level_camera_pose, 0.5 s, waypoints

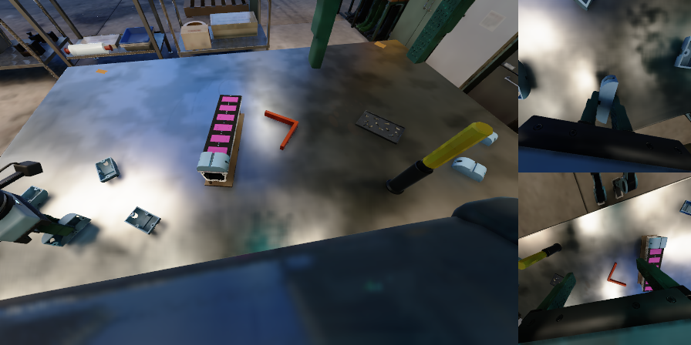R 123 94 216, 0 100 0, -100 0 -10, 110. L -464 411 101, -1 100 2, 87 2 -49, 22. Base. Camera 1214, 0 85 52, 100 0 0
R531523304500600500400500490110 L384603275499600502587502451022 B500500500

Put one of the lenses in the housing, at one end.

R526525306499600500401499516110 L384598275499600503587503450000
